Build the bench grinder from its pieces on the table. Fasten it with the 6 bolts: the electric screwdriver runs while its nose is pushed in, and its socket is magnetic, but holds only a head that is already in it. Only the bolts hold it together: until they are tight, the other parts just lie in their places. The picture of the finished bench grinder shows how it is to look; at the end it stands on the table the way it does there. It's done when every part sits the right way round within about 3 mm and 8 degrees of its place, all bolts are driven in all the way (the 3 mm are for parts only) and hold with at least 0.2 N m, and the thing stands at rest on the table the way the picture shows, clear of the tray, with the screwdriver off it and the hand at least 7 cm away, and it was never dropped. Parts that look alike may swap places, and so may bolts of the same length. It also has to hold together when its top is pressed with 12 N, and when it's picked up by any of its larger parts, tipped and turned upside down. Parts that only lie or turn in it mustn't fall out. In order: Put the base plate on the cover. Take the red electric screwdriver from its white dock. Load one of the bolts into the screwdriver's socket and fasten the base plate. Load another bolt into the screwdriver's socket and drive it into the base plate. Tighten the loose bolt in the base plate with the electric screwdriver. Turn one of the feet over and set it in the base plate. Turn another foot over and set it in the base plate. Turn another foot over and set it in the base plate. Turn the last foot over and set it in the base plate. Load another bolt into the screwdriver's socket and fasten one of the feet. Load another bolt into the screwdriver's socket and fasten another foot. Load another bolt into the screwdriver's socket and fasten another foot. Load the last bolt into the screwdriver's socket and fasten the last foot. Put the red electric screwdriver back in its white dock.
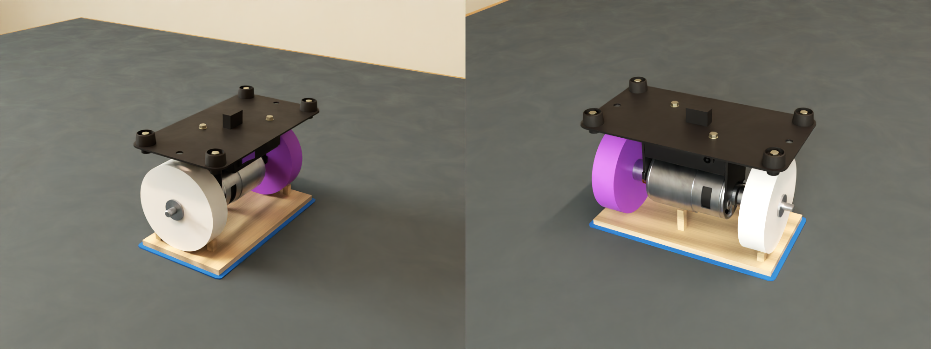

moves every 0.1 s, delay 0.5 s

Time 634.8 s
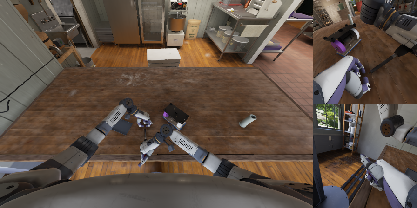C552 R484669279484586452406472481000t567594580i522539573m505532559r489530556l472538569e575630259 L479673335503594465400500491004t518467606i518440607m506457568r490459560l478460555e419619280 E500552

Lm500500502r500500503l501501502
Lm500500502
Lm500500502
Lm500500502l500500501
hold
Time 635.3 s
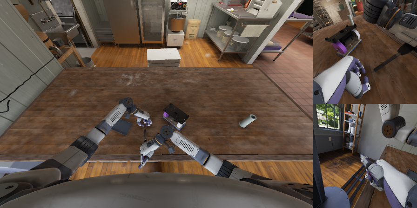C552 R484668278484586452406472481000t567594580i522539573m505532559r489530556l472538569e576630258 L479672335503594465400500491003t518466607i518440607m506457571r490460564l478461558e419619281 E500552

hold
hold
hold
hold
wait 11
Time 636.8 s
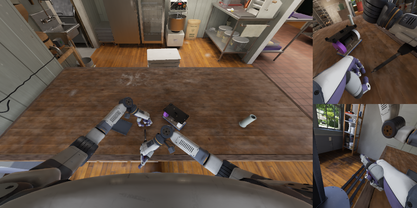C552 R484668278484586452406472481000t567594580i522539573m505532559r489530556l472538569e576630258 L479672335503594465400500491003t518466607i518440607m507457574r490459566l479461560e419619281 E500552

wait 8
R500499499
R501498497
R501495494500501500500
R501487493498503500500
R499478494496505499500
R496468499493509499500
R493460505490512498500
R492454508487515499500
R492452509486516499500
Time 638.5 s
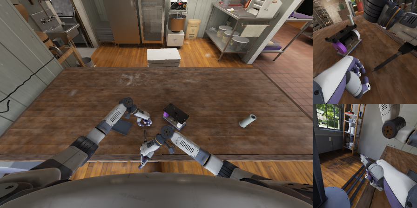C552 R484667276484586451406472482000t567594580i522539573m505532559r489530556l472538569e578630256 L479672335503594465400500491003t518466607i518440607m507457574r490459566l479461560e419619281 E500552

R493452508486516500500
R494451510485517501500
R495453513485517502500
R496457517485517503500
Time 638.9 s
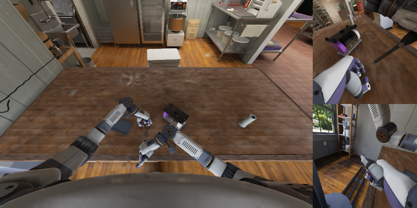C552 R483656276480582446404472494000t567594580i522539573m505532559r489530556l472538569e579630255 L479672335503594465400500491003t518466607i518440607m507457574r490459566l479461560e419619281 E500552

R498459521486517504500
R501460525486517505500
R504463530487517506500
R507469535488516506500
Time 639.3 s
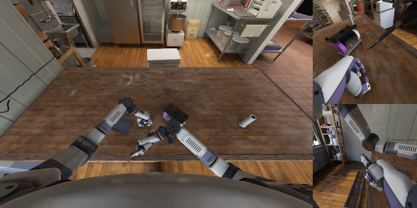C552 R480635279465568436406474524000t567594580i522539573m505532559r489530556l472538569e578630255 L479672335503594465400500491003t518466607i518440607m507457574r490459566l479461560e419619281 E500552

R508473539489514507500
R509476541490513507500
R509477543491513507500
R510479543492513506500
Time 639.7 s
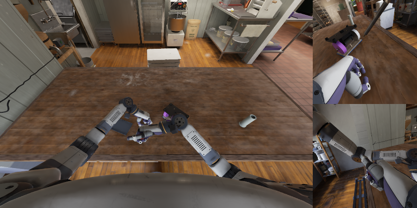C552 R478619288447553434416477549000t567594580i522539573m505532559r489530556l472538569e578630255 L479672335503594465400500491003t518466607i518440607m507457574r490459566l479461560e419619281 E500552

R511481544493512507500e491499511 L500498501500499500500
R513484545493511507500 L501496503501496500500
R514486544494511507500 L502489507502490499500
R514488543494511507500 L504482511503484499500
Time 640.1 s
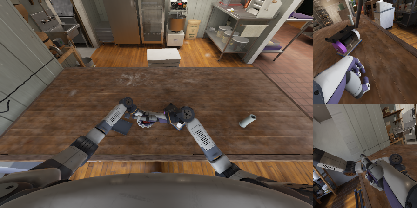C552 R481608303431538438429478567000t567594580i522539573m505532559r489530556l472538569e576630257 L479672335503594465400500491003t518466607i518440607m507457574r490459566l479461560e419619281 E500552

R516488543494512508500e501496512 L507475516505478499500
R517488543494512508500e507494514 L510472519506473499500
R521489543495512508500 L511472519507471500500e498509483
R523491542496512508500 L511473519507471501500
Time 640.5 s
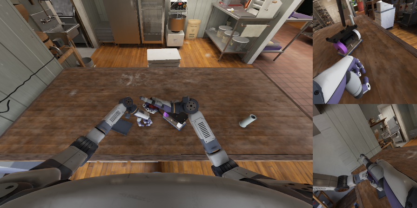C552 R484601318420526446441480578000t567594580i522539573m505532559r489530556l472538569e573630261 L479671335504594465401500490003t518466607i518440607m507457574r490459566l479461560e418619281 E500552

R525492540496513509500 L512474518507471501500
R526493538496513510500e499498504 L511476518506471501500
R528495536496514511500 L512477519506470502500t500497498i500502499m500499499r500500499l500500499
R531497534496514511500e503499500 L512478520506470503500t501495498i501504499m500500497r500500497l501500497
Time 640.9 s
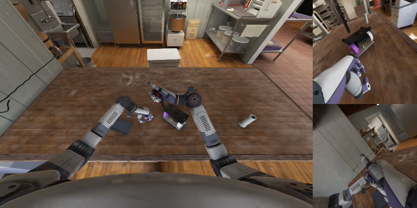C552 R491595338410511458457482588000t567594580i522539573m505532559r489530556l472538569e574627267 L483662342515596475409503459003t518466607i518440607m507457574r490459566l479461560e416621275 E500552

R529501527497512510500e505500498 L512480520506470504500m500500497
R524504520498510508500 L511482519505471504500t500502501i500499501m500500502r500500501l500500501e528506503
R515506512499507505500 L511484518505472504500m500500502l500500502e522500510
R506506506 L511487517505474504500e515495516
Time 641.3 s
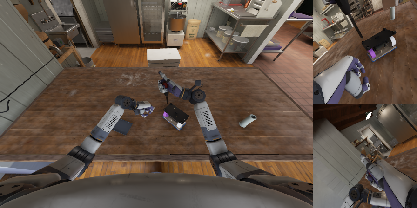C552 R499592352404499471472482594000t567594580i522539573m505532559r489530556l472538569e573627269 L487653349520597489427507432003t518466607i518440607m507457574r490459566l479461560e417623271 E500552

R501504502500501501500 L509491514503479504500m500500501e511494517
L506496510502486503500
L503498506501493502500e505497507
R500499499499500499500
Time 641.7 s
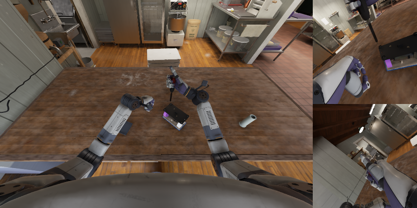C552 R510592364402484489491484598000t567594580i522539573m505532559r489530556l472538568e573627268 L491644358517598505463511408000t518464605i519442607m507457572r490460564l479461558e428626271 E500552

hold
hold
hold
hold
